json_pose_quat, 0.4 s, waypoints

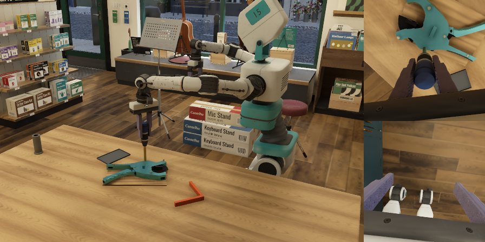R 485 -65 254, 0 0 -100, -1 -100 0, 128. L 451 567 180, 0 0 -100, 50 87 0, 35. Base. Camera -398 1856 868, 42 -83 -37, -89 -46 1
{"right": {"position": [0.485, -0.065, 0.254], "rotation": [0.002, -1.000, 0.003, 0.000], "gripper": 0.128}, "left": {"position": [0.451, 0.567, 0.180], "rotation": [0.001, -0.257, -0.966, -0.001], "gripper": 0.035}, "base": [0.000, 0.000, 0.000]}

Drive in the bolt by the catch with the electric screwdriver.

{"right": {"position": [0.485, -0.064, 0.253], "rotation": [0.001, -1.000, 0.003, 0.000]}, "left": {"position": [0.450, 0.568, 0.172], "rotation": [0.000, -0.257, -0.967, 0.001], "gripper": 0.025}}
